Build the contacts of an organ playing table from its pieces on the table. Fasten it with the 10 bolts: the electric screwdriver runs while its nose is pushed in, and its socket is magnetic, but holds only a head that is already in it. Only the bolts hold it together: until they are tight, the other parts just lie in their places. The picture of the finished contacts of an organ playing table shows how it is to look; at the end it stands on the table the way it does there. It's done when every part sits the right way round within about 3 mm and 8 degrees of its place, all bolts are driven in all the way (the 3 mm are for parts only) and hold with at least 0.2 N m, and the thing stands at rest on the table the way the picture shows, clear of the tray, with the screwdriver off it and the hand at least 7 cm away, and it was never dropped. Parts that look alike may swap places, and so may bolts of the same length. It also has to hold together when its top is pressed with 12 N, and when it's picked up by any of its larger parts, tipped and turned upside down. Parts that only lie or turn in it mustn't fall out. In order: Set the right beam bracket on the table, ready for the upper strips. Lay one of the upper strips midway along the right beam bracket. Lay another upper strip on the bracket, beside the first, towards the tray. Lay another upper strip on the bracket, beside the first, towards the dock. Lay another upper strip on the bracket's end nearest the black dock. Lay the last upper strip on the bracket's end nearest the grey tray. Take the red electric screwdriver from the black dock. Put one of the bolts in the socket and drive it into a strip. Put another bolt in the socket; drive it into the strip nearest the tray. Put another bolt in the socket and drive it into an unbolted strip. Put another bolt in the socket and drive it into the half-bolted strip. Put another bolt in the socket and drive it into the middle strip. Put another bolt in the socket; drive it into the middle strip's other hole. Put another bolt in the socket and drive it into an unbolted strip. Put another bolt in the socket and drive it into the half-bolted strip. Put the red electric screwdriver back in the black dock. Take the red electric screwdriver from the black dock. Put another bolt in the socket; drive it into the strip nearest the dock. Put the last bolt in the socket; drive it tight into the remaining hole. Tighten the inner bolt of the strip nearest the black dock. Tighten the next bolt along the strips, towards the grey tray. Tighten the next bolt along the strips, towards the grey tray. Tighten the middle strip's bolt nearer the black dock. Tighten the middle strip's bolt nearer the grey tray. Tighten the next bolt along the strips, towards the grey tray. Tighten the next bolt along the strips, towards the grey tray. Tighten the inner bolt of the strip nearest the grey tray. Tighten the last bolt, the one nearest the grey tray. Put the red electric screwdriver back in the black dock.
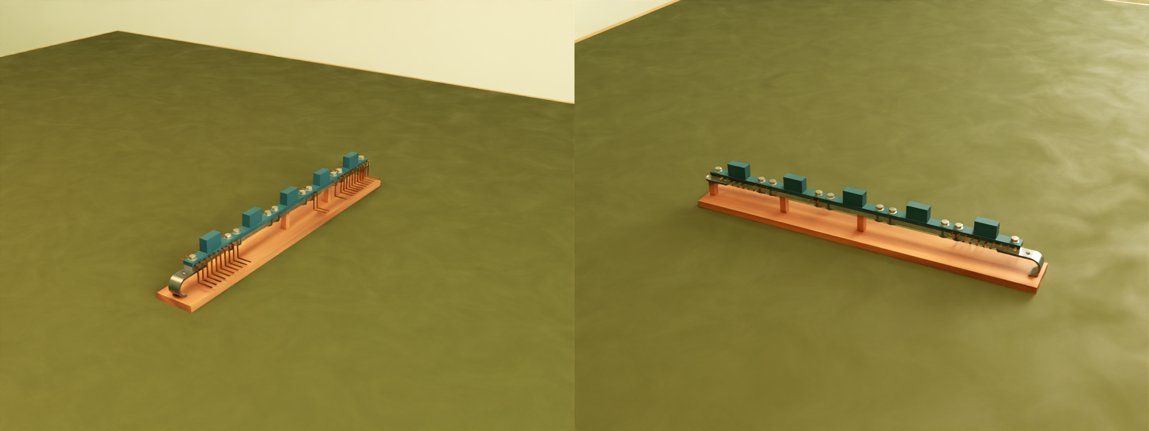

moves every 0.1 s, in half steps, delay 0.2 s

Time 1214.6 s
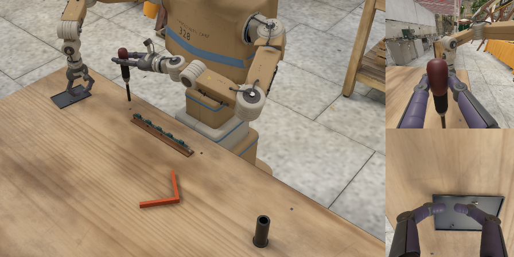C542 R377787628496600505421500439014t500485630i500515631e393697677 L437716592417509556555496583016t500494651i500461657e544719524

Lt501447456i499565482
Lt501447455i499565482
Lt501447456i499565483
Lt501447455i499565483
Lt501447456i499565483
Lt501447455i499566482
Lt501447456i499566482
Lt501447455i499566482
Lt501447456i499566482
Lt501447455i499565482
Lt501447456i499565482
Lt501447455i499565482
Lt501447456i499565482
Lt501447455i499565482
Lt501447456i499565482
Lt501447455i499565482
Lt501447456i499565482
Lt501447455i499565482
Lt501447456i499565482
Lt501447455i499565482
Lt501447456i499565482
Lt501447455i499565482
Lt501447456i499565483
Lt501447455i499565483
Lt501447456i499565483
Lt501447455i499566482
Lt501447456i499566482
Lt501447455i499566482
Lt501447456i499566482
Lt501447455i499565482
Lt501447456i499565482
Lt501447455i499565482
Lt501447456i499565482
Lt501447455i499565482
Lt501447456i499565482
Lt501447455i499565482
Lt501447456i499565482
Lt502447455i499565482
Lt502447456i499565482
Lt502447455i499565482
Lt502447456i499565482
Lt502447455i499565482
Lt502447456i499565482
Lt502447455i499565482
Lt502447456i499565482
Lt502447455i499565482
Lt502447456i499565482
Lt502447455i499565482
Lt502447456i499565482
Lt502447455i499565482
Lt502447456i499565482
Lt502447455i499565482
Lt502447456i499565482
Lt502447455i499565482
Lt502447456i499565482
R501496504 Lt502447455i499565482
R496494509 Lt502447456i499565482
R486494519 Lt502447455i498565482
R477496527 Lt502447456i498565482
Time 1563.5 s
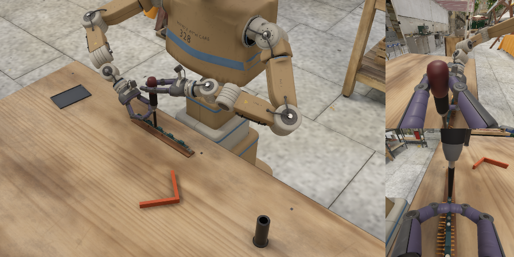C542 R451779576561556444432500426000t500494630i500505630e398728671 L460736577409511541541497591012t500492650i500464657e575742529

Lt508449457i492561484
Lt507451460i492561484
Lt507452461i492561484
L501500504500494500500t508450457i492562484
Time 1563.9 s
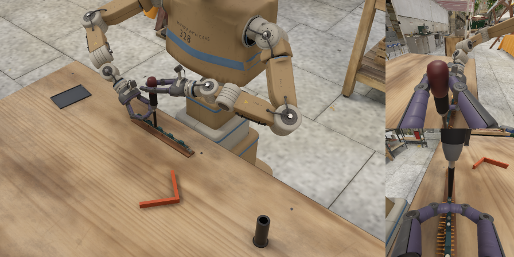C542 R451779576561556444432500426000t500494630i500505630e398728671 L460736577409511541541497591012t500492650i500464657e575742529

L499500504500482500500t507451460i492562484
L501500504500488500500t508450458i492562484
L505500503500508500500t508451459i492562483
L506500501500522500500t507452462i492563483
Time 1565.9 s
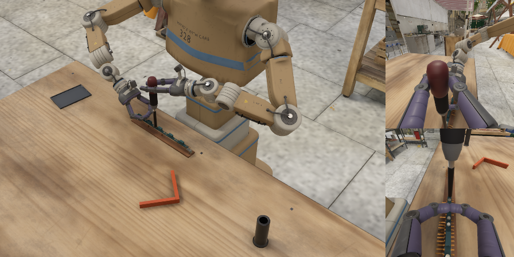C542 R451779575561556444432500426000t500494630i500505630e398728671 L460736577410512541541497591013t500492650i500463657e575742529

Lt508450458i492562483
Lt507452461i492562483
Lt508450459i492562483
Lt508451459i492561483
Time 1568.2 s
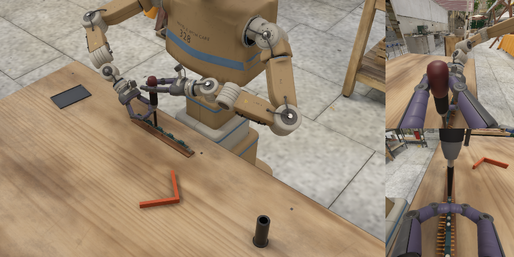C542 R451779575561556444432500426000t500494630i500505630e398728671 L460736577410512542541497591012t500492650i500463657e575742529

L502502500t508450458i492562484
Lt508450458i492562484
Lt507452461i492562484
Lt508450458i492562484
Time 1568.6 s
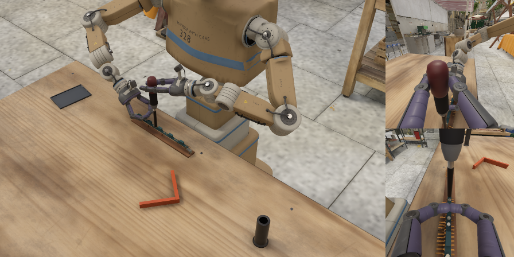C542 R451779576561556444432500426000t500494630i500505630e398728671 L460736577410511542542498591013t500492650i500462657e575742529

Lt508451460i492563483
Lt507452462i492563483
Lt508450458i492563483
Lt508449458i492562483
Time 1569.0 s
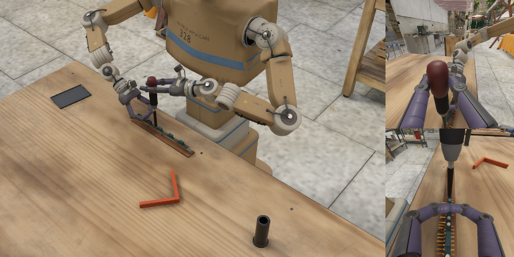C542 R451779576561556444432500426000t500494630i500505630e398728671 L460736577410511541541498591014t500492650i500462657e575742529

Lt508449458i492562483
Lt508450459i492562483
Lt508449457i492562483
Lt508449458i492562483
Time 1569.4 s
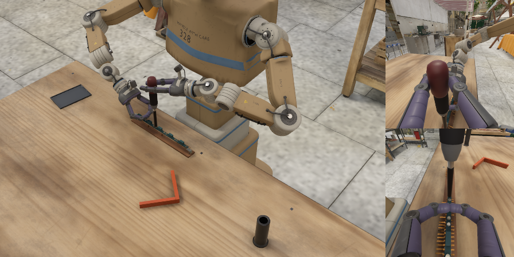C542 R451779576561556444432500426000t500494630i500505630e398728671 L460736577410511541541498591013t500493651i500463657e575742529

Lt508450458i492561483
Lt507452461i492561483
Lt508450458i492561483
Lt508450458i492561484
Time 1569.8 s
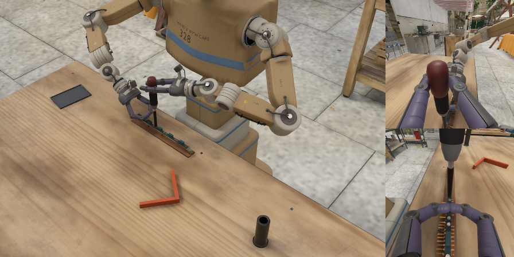C542 R451779576561556444432500426000t500494630i500505630e398728671 L460736577410511541541498591012t500492650i500463657e575742529

Lt508452461i492560484
Lt508449457i492560484
Lt508451460i492561484
Lt507452461i492561484
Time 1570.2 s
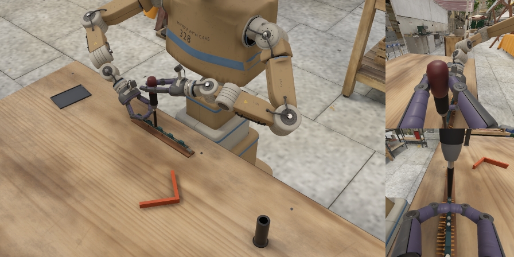C542 R451779576561556444432500426000t500494630i500505630e398728671 L460736577410511541541498591013t500492650i500463657e575742529

Lt508450458i492561484
Lt508450458i492561484
Lt508452461i492561484
L500500502500490500500t508450458i492561484
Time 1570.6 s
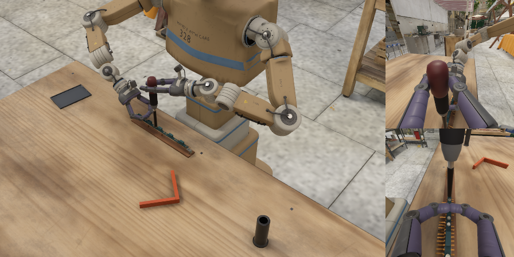C542 R451779576561556444432500426000t500494630i500505630e398728671 L460736577410511541541498591013t500492650i500463657e575742529

L496500501500476500500t508451460i492561484
L497500503500468500500t507452462i492561484
L497500503500466500500t508450458i492561484
L500500502500484500500t508452461i492561484e497516513
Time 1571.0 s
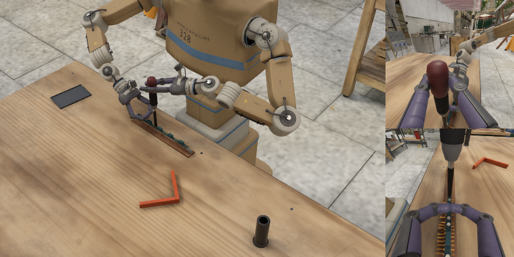C542 R451779576561556444432500426000t500494630i500505630e398728671 L459736577406511532532498595013t500492650i500463657e575745531

L504500501500512500500t508451460i492561484
L506502499500530500500t508449456i492561484
L508502498502536500500t508451459i492561484
L508500498500536498500t508452461i492561484
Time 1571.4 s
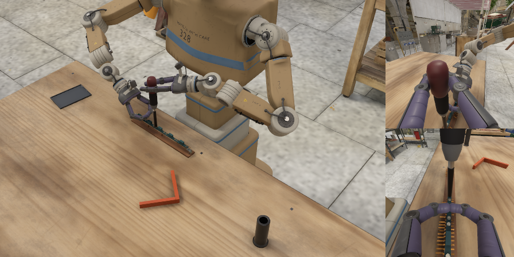C542 R451779576561555444432500426000t500494630i500505630e398728671 L459736577405511529528498596013t500492650i500463657e574747533

L508500498500536498500t508450458i492561484
L508496498500534500500t508450458i492561484
L508496498500532500500t508452461i492561484
L504496501500512500500t508450459i492561484
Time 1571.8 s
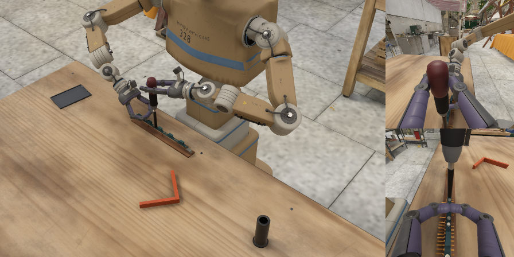C542 R451779575561556444432500426000t500494630i500505630e398728671 L460737577415512551551497586013t500492650i500463657e574740528

L499496504500486500500t508451459i492560484
L497496505498472500500t508449457i492560484
L497496505498466500500t508449457i492560485
L498496502500474500500t508451460i492560485
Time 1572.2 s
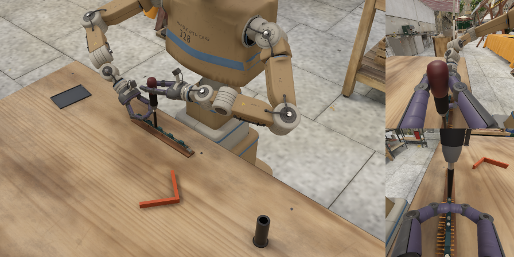C542 R451779575561556444432500426000t500494630i500505630e398728671 L461737577416512553553497584013t500492650i500463657e573739527

Lt508449456i492560485
L500496502t508450458i492561485
Lt508451460i492562484
Lt508450457i492562484
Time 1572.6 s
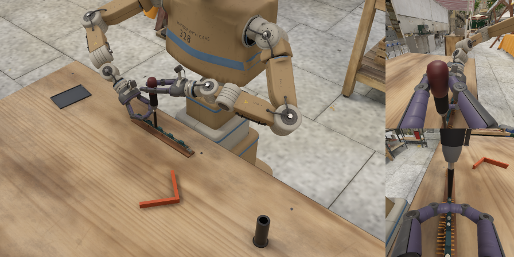C542 R451779576561556444432500426000t500494630i500505630e398728671 L460737577410512541541497591014t500492650i500462657e575742529

Lt508451460i492562484
Lt508449456i492562484
Lt508451459i492562484
L502500502t508452461i492562484
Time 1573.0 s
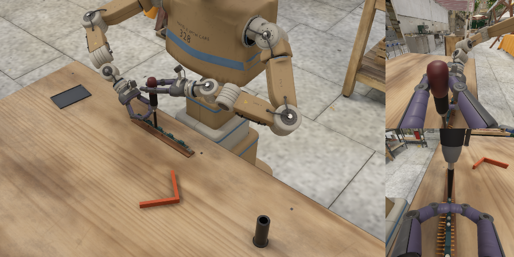C542 R451779575561556444432500426000t500494630i500505630e398728671 L460737577410512541541497591013t500492650i500462657e575742529

L502506502t508451459i492562484
L500512502t508451459i492562483
L500516502t508450458i492562483
L502514502t508451459i492562483
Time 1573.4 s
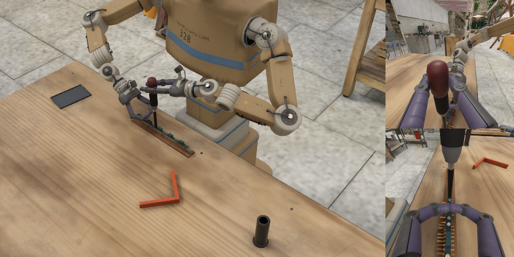C542 R451779576561556444432500426000t500494630i500505630e398728671 L460737577410511541541497591013t500492650i500462657e575743530

Lt508452460i492561483
Lt508449456i492561484
Lt508450458i492561484
Lt508450458i492561484
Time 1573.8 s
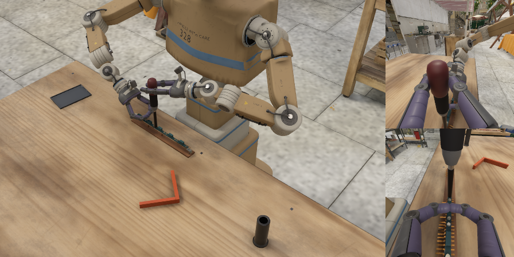C542 R451779576561556444432500426000t500494630i500505630e398728671 L460738577409511541541498591012t500492650i500464657e576743530

Lt508450458i492562484
Lt508452461i492562484
Lt508450459i492562484
Lt508451460i492562483
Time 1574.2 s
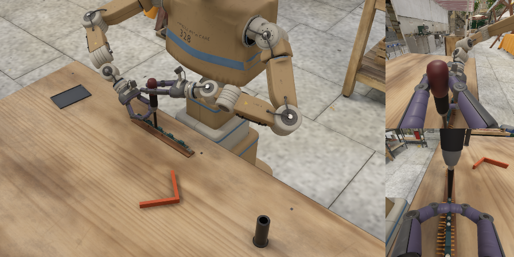C542 R451779576561556444432500426000t500494630i500505630e398728671 L460738577409511541541498591014t500492650i500462657e576743530

Lt508449457i492563483
Lt508450459i492562483
Lt508449457i492562483
Lt508449458i492562483
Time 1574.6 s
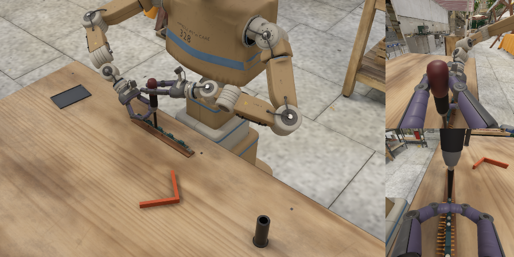C542 R451779576561556444432500426000t500494630i500505630e398728671 L460738577409511541541498591013t500493650i500463657e576743530

Lt508449457i492561483
Lt508449458i492561484
Lt508449458i492561484
Lt508451460i492561484
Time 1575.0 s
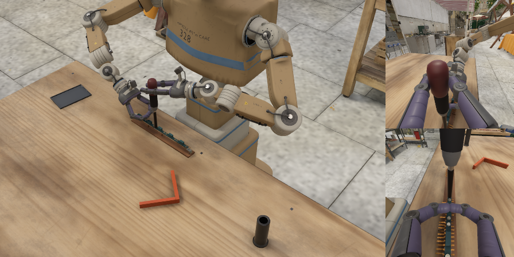C542 R451779576561556444432500426000t500494630i500505630e398728671 L460738577409511541541498591013t500492650i500463657e576743530

Lt508451460i492562484
Lt508451460i492562484
Lt508449457i492562484
Lt508451459i492563483
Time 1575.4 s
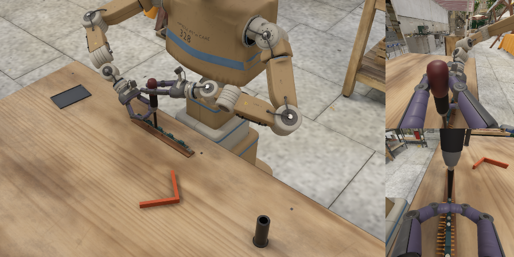C542 R451779576561556444432500426000t500494630i500505630e398728671 L460738577409511541541498591014t500492650i500462657e576743530

Lt508452461i492563483
Lt508449457i492563483
Lt508451460i492562483
L502506500502500500500t508452462i492562483
